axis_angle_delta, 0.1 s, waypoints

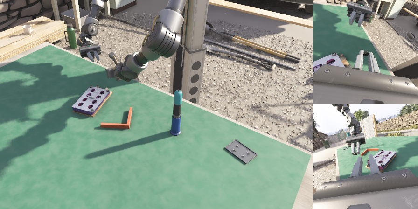R 440 -41 137, 0 100 0, 100 0 0, 20. L 383 88 122, -1 -88 -47, -100 0 1, 15. Base. Camera 739 1324 926, -34 -70 -63, -90 43 2

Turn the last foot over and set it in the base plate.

right position: -0.1 0.0 0.0; rotation: 0.13 -0.07 -0.99 0.4; gripper: 2.0
left position: 5.3 -4.5 1.3; rotation: -1.00 -0.02 0.00 24.8; gripper: 1.1
base: 0.0 0.0 -0.1
